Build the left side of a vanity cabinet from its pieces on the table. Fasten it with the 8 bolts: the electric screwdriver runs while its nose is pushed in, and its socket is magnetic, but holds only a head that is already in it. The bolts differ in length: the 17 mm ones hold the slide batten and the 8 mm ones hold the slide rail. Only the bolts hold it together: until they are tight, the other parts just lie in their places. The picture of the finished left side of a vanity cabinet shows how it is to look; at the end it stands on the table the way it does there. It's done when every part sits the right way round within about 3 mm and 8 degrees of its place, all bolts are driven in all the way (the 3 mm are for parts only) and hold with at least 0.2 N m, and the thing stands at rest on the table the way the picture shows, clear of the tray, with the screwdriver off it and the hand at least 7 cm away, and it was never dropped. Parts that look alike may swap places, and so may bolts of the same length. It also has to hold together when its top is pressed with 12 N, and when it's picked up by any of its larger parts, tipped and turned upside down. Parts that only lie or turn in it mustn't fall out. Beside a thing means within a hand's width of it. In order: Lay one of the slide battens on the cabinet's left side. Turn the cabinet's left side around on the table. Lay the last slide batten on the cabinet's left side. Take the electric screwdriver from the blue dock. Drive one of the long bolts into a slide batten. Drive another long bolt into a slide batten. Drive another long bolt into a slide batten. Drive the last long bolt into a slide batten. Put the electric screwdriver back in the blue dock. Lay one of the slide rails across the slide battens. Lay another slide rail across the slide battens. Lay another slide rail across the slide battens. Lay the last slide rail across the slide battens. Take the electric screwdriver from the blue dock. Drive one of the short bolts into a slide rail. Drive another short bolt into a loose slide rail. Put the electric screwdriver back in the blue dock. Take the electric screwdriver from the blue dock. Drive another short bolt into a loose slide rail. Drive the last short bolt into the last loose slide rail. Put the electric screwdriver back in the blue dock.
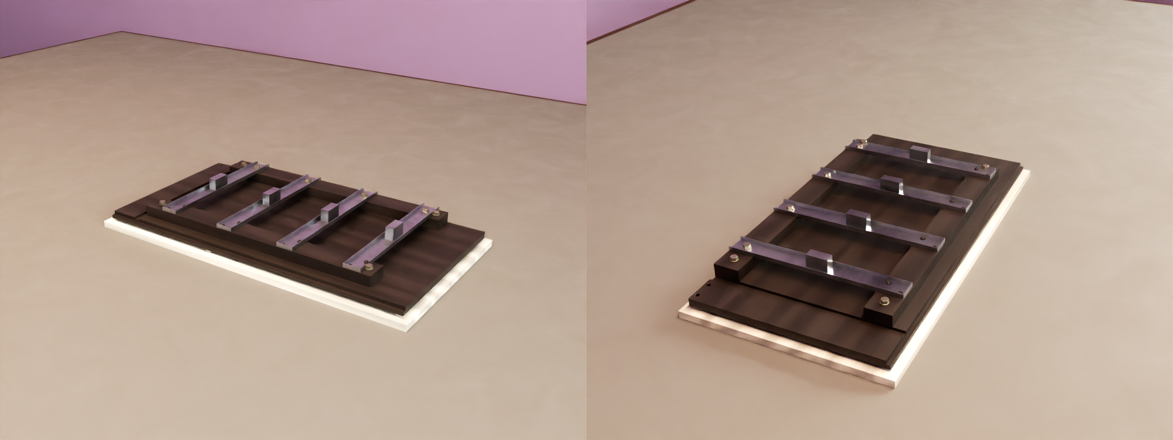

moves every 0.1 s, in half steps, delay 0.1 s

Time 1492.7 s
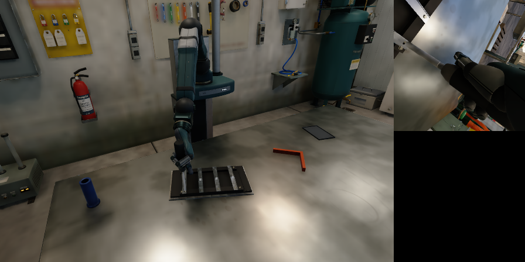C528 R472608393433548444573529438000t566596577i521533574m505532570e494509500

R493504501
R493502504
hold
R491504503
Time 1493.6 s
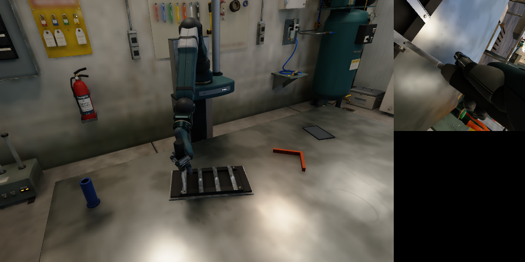C528 R472608393432548444573529438000t566596577i521533574m505532570e494509500

hold
hold
hold
hold
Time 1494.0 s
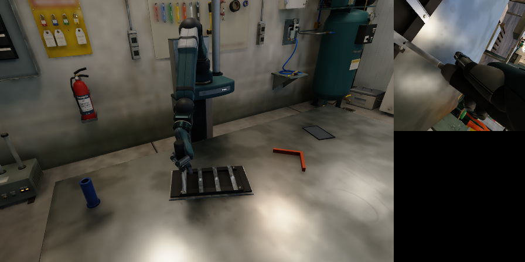C528 R472608393432548444573529438000t566596577i521533574m505532570e494509500

hold
hold
hold
hold
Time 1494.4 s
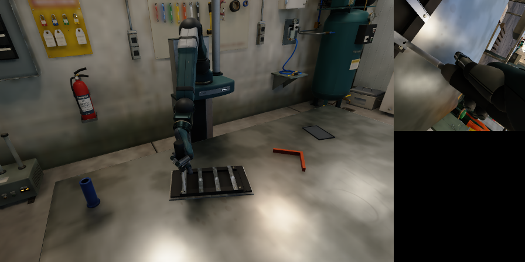C528 R472608393432547444573529438000t566596577i521533574m505532570e494509500

hold
hold
hold
hold
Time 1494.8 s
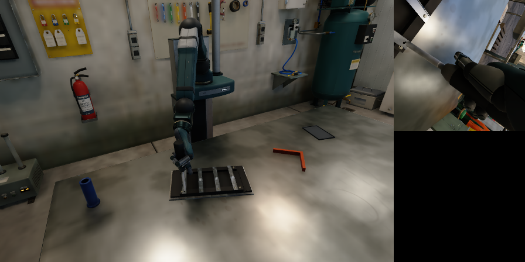C528 R472608393432547444573529438000t566596577i521533574m505532570e494509500

hold
hold
hold
hold
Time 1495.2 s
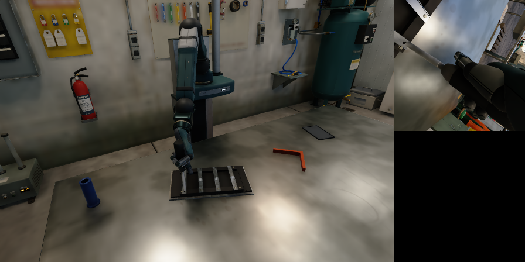C528 R472608393432547444573529438000t566596577i521533574m505532570e494509500

hold
hold
hold
hold
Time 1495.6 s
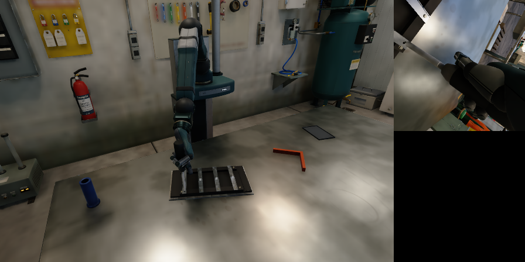C528 R472608393432547444573529438000t566596577i521533574m505532570e494509500

hold
hold
hold
hold
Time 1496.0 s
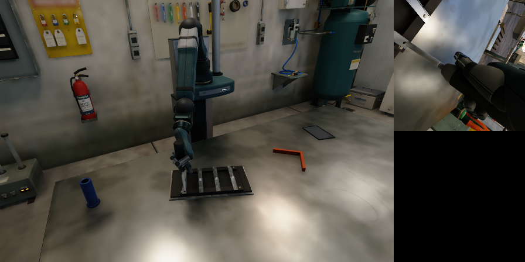C528 R472608393432547444573529438000t566596577i521533574m505532570e494509500

hold
hold
hold
R493504504
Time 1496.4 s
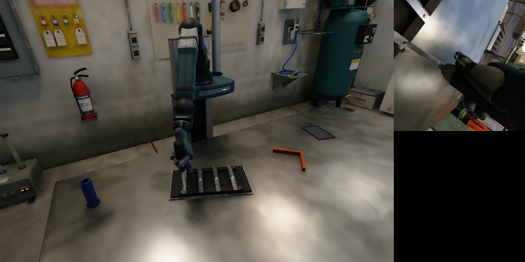C528 R472608393432547444573529438000t566596577i521533574m505532570e494509500

R491502505500500503500
R490500504
hold
hold
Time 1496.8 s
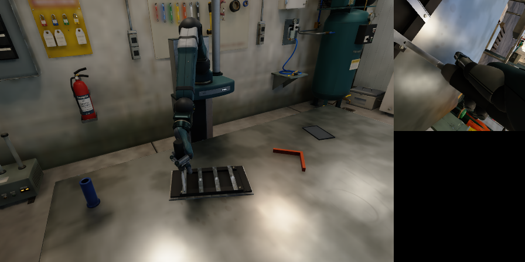C528 R471609393432547444572529437000t566596577i521533575m505532570e493509500

R497500500
hold
R497502500
R497502500
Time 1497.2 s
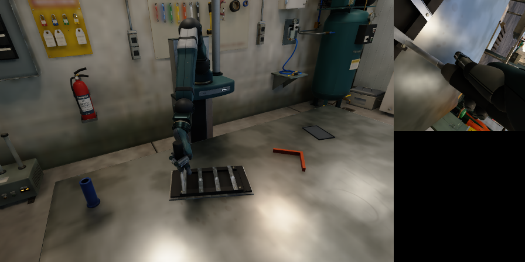C528 R471609393432547444572529437000t566596577i521533574m505532570e493509500

hold
R497502500
hold
hold
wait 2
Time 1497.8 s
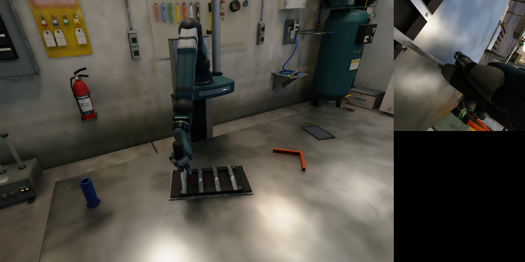C528 R471609393432547444572529437000t566596577i521533574m505532570e493509500

hold
hold
hold
hold
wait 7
